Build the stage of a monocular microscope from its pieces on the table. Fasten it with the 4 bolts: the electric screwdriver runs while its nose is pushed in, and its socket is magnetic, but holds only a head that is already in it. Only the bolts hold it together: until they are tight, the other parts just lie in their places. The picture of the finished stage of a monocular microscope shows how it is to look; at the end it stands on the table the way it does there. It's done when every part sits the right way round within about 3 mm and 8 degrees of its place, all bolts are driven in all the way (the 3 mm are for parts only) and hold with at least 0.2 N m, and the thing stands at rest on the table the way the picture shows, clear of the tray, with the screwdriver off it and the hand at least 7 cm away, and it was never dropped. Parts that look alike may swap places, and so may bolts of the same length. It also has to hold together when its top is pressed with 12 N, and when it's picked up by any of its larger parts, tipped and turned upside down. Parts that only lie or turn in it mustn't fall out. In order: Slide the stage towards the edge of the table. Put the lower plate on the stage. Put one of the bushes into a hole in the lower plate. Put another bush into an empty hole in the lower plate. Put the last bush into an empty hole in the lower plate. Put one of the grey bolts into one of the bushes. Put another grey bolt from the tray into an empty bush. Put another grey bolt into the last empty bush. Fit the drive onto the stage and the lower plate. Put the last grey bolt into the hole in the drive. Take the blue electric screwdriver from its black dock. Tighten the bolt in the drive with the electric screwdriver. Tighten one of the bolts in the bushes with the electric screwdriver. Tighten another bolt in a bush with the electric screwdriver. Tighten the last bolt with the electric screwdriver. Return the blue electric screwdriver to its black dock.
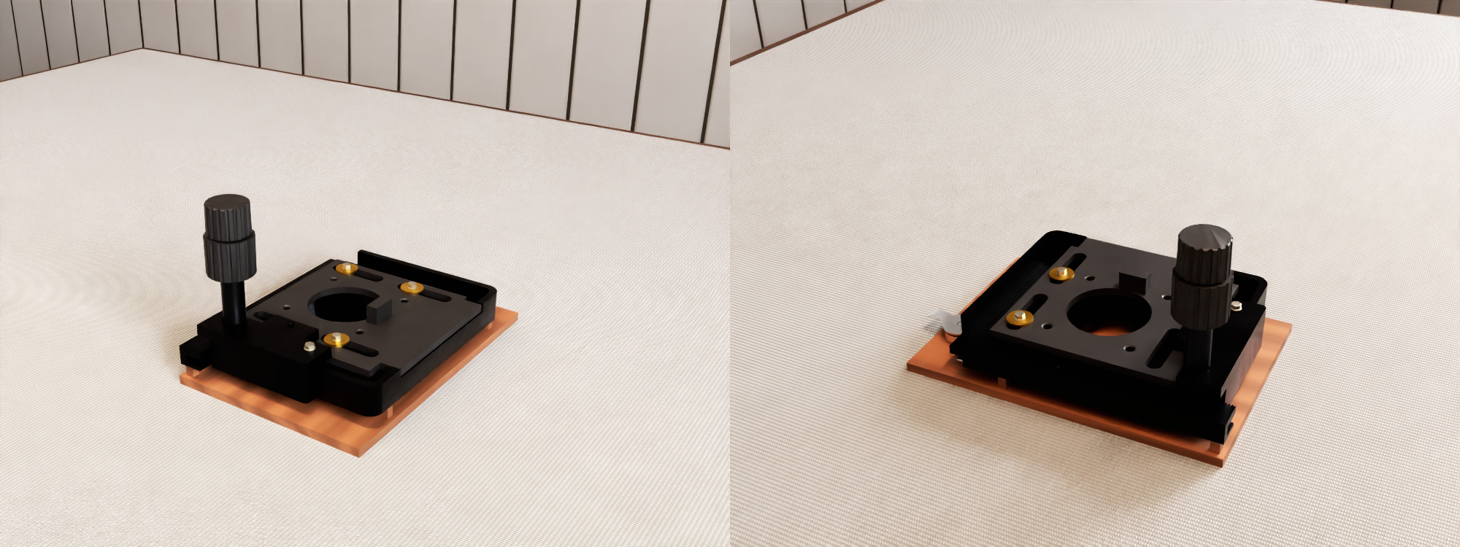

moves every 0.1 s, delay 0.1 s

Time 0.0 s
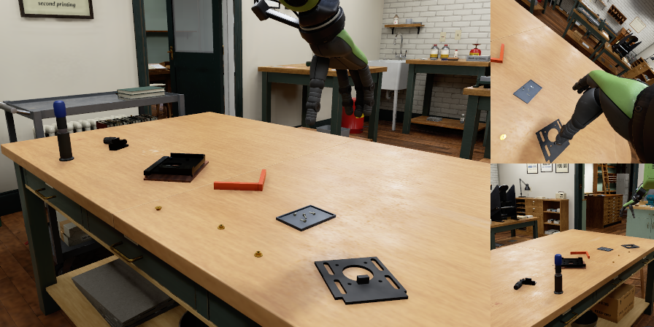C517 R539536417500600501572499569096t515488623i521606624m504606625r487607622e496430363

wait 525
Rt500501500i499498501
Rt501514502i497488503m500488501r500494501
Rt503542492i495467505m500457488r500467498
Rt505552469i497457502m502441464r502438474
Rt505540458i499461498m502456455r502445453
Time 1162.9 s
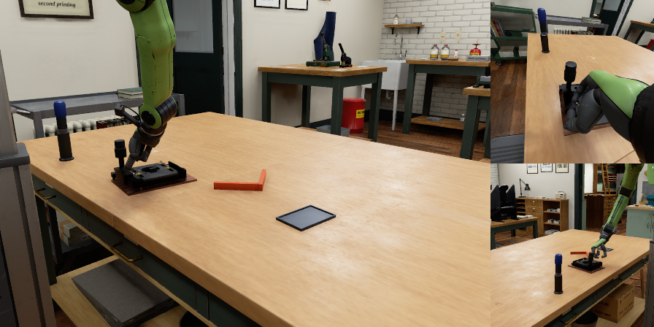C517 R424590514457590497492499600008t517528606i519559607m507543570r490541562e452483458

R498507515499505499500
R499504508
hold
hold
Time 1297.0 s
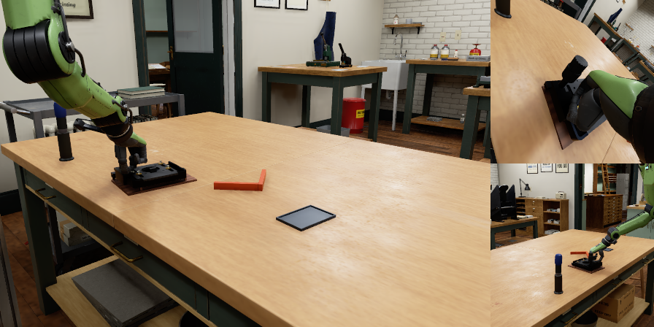C517 R424595518500600504521496598000t518541605i519554608m506543572r490541564e417512428

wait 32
Rt500498501i500501500m500500501
Rt500497501i500502500m500500502r500500501
R500502500t500496502i500502500r500500502
Rt500501502i500496500
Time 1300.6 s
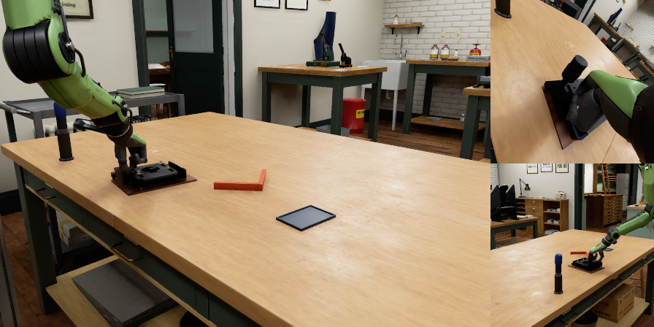C517 R424595518500600504521496598000t518541604i519555608m506543573r490541565e416512428

Rt500502502
R500502499
Rt500500499i500499499
Rt501502498i501497498m500500498r500500498
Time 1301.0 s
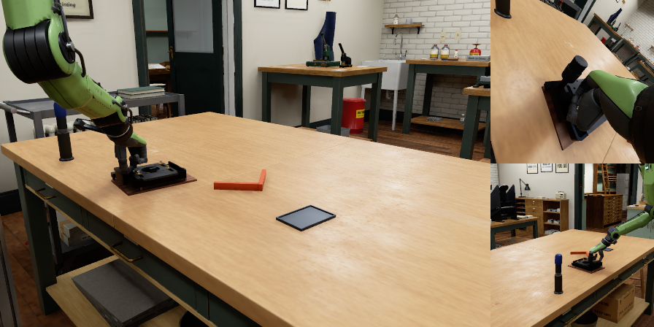C517 R424595518500600505521496598000t517541607i519554608m506543574r490541566e416512428

Rt501503497i501496497m500500497r500500497
Rm500500497
Rm500500497r500500497
Rm500500497r500500497
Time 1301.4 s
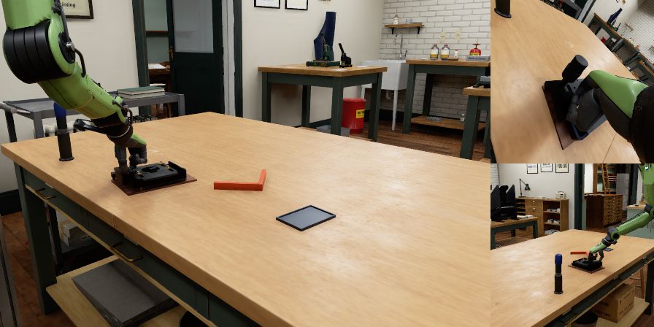C517 R424595518500600504521496598000t518541605i519553607m506543571r490541563e416512428

Rm500500497
Rm500500497r500500497
Rm500500497
Rm500500497r500501497
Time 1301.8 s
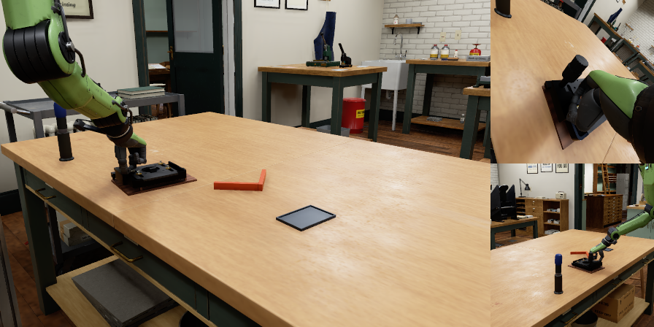C517 R424595518500600504521496598000t518541605i519553607m506543566r490541559e416512428

Rm500500497r500501497
Rm500501498
Rr500501498
Rm500501499
Rm500501499r500501499
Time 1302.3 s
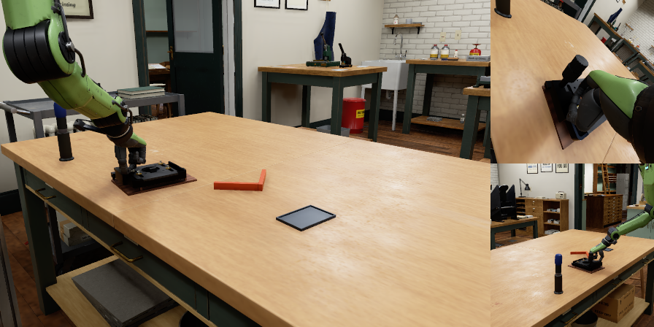C517 R424595518500600504521496598000t518541605i519553607m506545563r490543555e416512428

hold
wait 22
Rt500503499i500497499
R500499500t500502499m500500501r500500501
R500497500t500501500i500498500m500499502r500500502
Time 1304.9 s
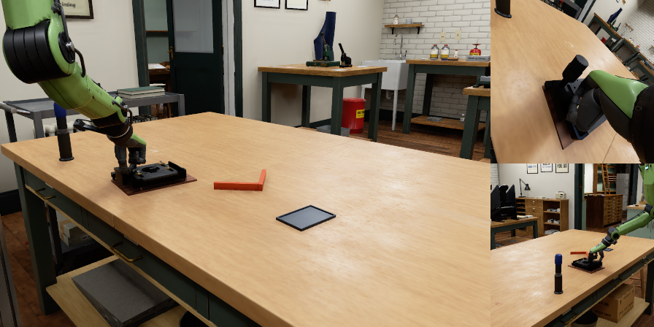C517 R423595518500600504521496598000t518540605i519553607m506545563r490543555e416512427

R500495500i500499500m500499503r500499503
R500495500m500499504r500499503
R500497500t500501500r500499503
Rm500500503r500499503
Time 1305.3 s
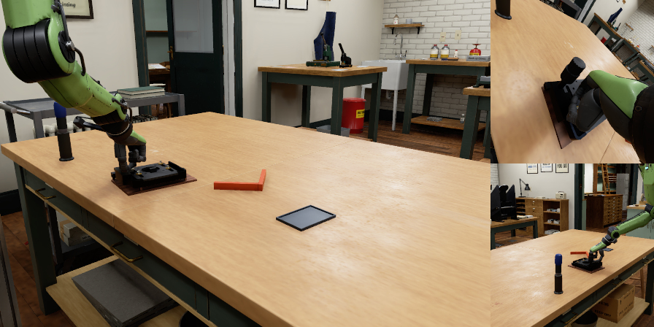C517 R424593518500600504521496598000t518540606i519553608m506544567r490542559e417511427

Rm500500503
Rr500499502
Rt500500499m500500502
Rr500500501
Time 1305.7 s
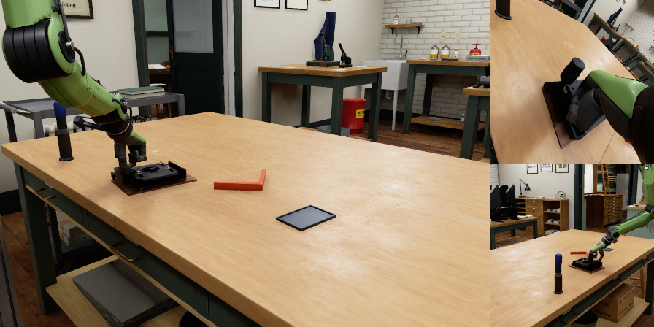C517 R424593518500600504521496598000t518540606i519553608m506543569r490541562e417511427

Rr500500501
Rt500501500m500500501
hold
hold
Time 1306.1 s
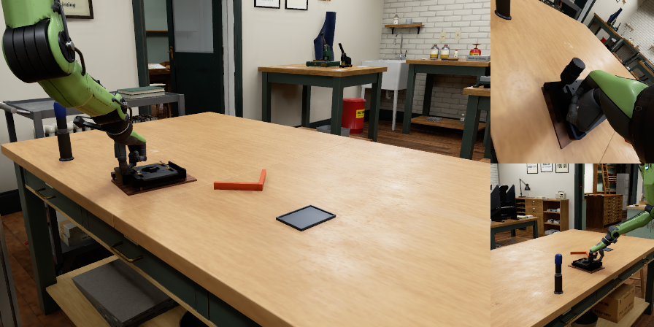C517 R424593518500600504521496598000t518540606i519553608m506543570r490541563e417511427

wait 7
R499499500
R498498499
R497497497
R495496495500499500500
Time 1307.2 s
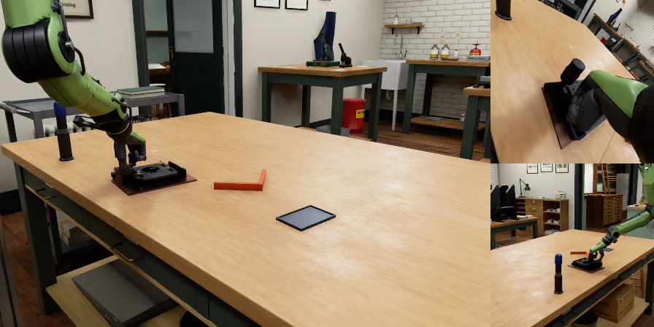C517 R423592518499600504521496598000t518540606i519553608m506543571r490541563e417511426

R494496491
R494497488500498500500
R494497485
R493498483500498500500
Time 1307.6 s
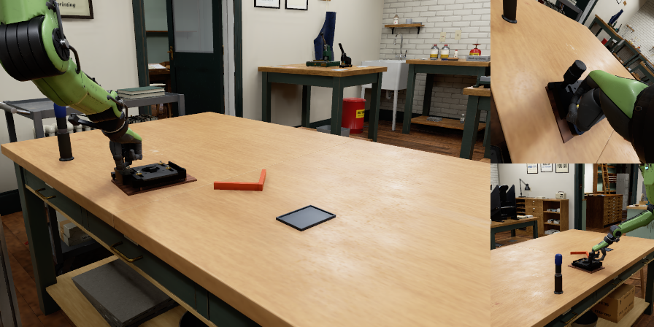C517 R420591513499600504518496598000t518540606i519553608m506543571r490541563e416510421

R493499482500498500500
R493499482500498500500
R494499484
R495499487500499500500
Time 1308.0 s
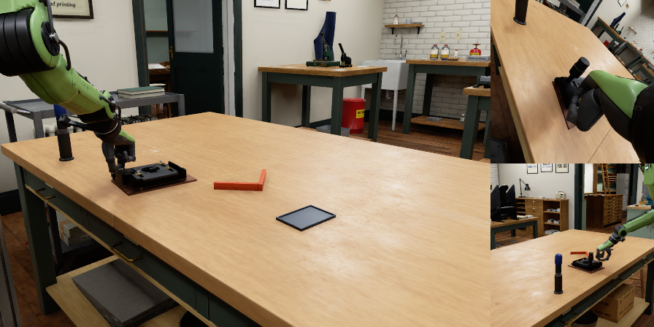C517 R418590506499600504516496599000t518540606i519553608m506543571r490541563e414507415

R497499491500499500500
R498500496
hold
hold
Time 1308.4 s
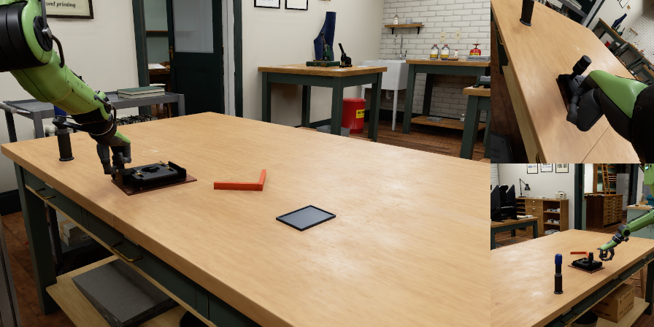C517 R417590503499600504515496599000t518540606i519553608m506543571r490541563e414506413

R500500500
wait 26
R500500500499500500500
R502498499498502501500
R506495494496504502500
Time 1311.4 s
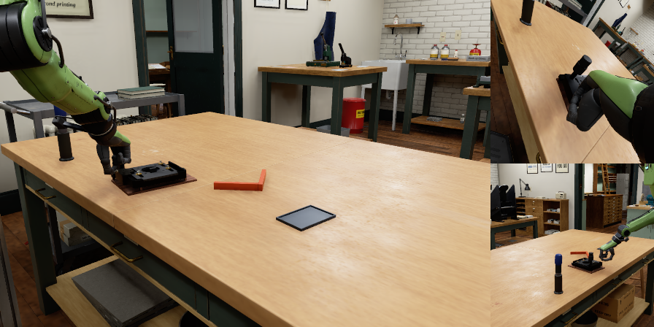C517 R417590503499600503515497599000t518540606i519553608m506543571r490541563e414506413

R512491480493503500500
R519492469493501498500
R529505469497502499500
R538519477502506501500
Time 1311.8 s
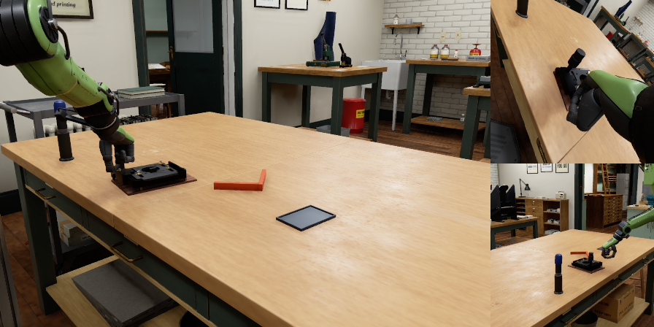C517 R423588493500600495519505598000t518540606i519553608m506543571r490541563e422501407

R543526488506510504500
R544525497507513506500
R543522504506515507500
R539518507505515506500
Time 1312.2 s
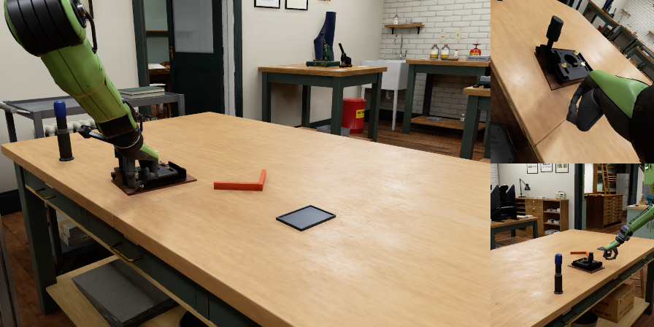C517 R441598489493600503534499594000t518540606i519553608m506543571r490541563e433500412

R532515508503513505500
R524512507501510503500
R513507506499505501500
R504503504498502499500
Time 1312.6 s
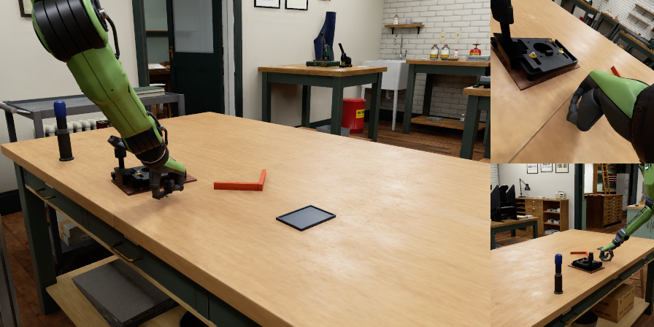C517 R452603492487599509550498587000t518540606i519553608m506543571r490541563e435502418

R500501501498500499500
hold
hold
hold
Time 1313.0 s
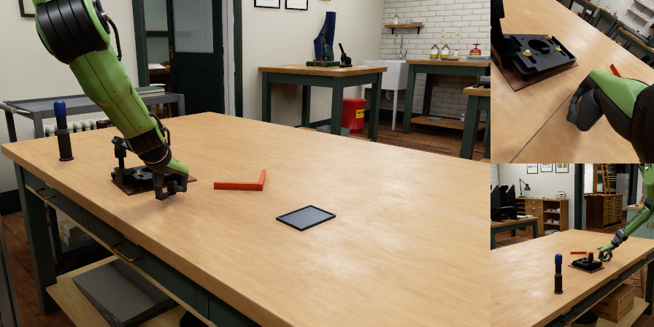C517 R453604492488599507550500586000t518540606i519553608m506543571r490541563e435502419

hold
hold
R500500500
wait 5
R500502500
R500504500
hold
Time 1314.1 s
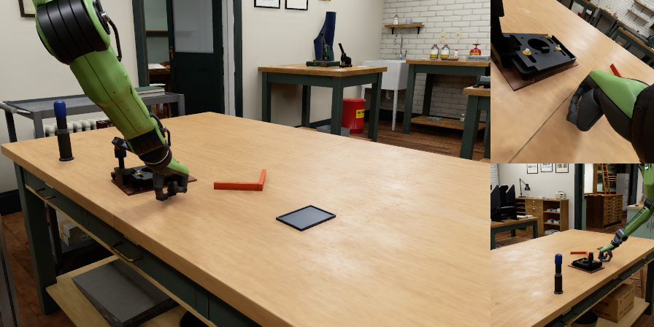C517 R453605492488599507550500586000t518540606i519553608m506543571r490541563e435503419

R500502500
hold
R499501500
R499501500
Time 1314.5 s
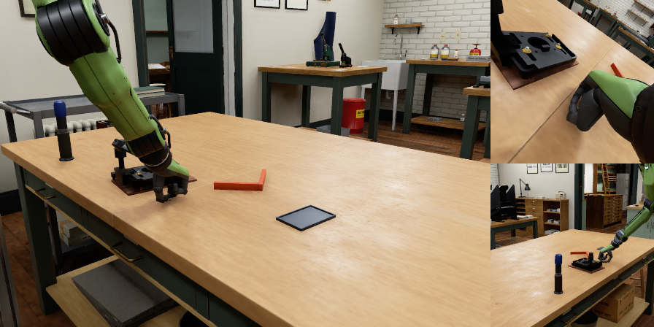C517 R453605492488599507550500586000t518540606i519553608m506543571r490541563e435503420

hold
R500501500
R500502500
hold
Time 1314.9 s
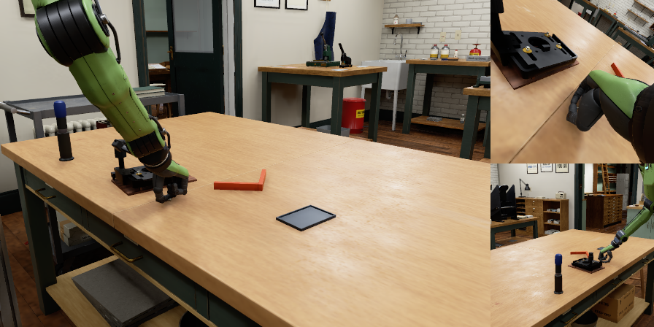C517 R453606492489599507550499586000t518540606i519553607m506543571r490541563e434503420

R500500500
hold
hold
hold
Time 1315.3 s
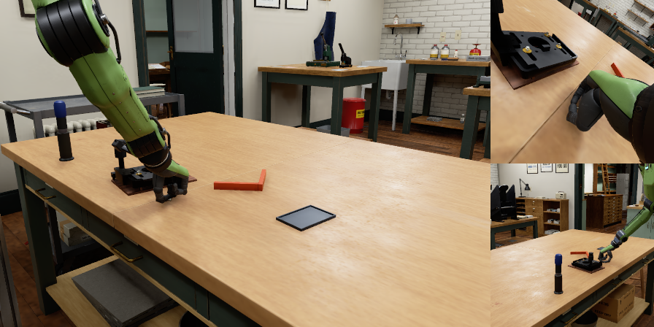C517 R453606492489599507550499586000t518540606i519553608m506543571r490541563e434503420

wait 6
Rt500501500
Rt500499500i500501500
Rt500498500i500502500
Rt500497500i500503500
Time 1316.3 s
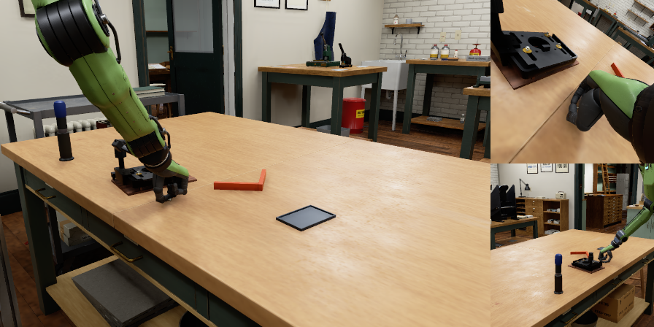C517 R453606492489599507550499586000t518540606i519554607m506543571r490541563e434503420

hold
Rt500497500i499503500
Rt500496501i499504500
Rt500496501
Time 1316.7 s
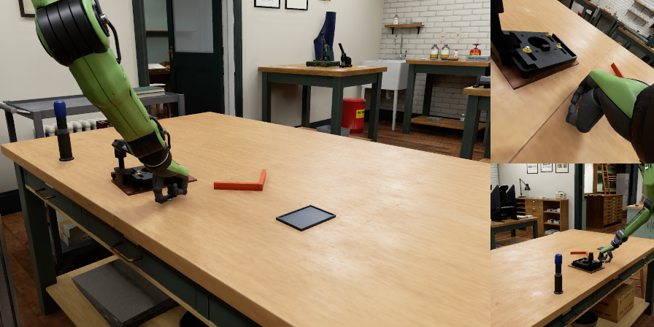C517 R453606492489599507550499586000t518536606i519557607m506543571r490541563e434503420

Ri500502500
Rt500495502i500503500
Rt500494502m500500502r500500502
Rt500494501r500500503
Rm500500502
